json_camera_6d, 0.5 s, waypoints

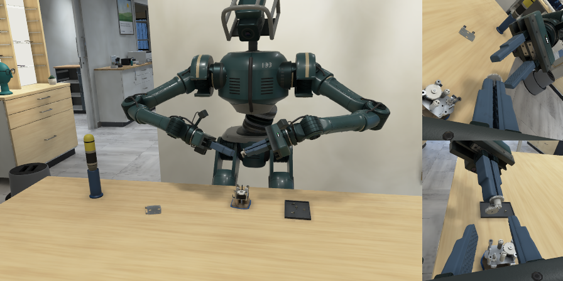R 62 40 1156, 88 40 -24, -24 -5 -97, 40. L 125 36 1133, -91 36 21, -12 -70 71, 3. Base. Camera 530, -3 -96 -28
{"right": {"position": [0.062, 0.040, 1.156], "rotation": [0.400, -0.915, -0.055, -0.240, -0.047, -0.970], "gripper": 0.040}, "left": {"position": [0.125, 0.036, 1.133], "rotation": [-0.403, -0.620, -0.674, -0.116, -0.695, 0.709], "gripper": 0.003}, "base": [0.000, 0.000, 0.000]}

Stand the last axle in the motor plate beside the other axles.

{"right": {"position": [0.074, 0.046, 1.152], "rotation": [0.400, -0.915, -0.055, -0.240, -0.047, -0.970], "gripper": 0.028}, "left": {"position": [0.125, 0.036, 1.133], "rotation": [-0.403, -0.620, -0.674, -0.116, -0.695, 0.709], "gripper": 0.004}, "base": [0.000, 0.000, 0.000]}
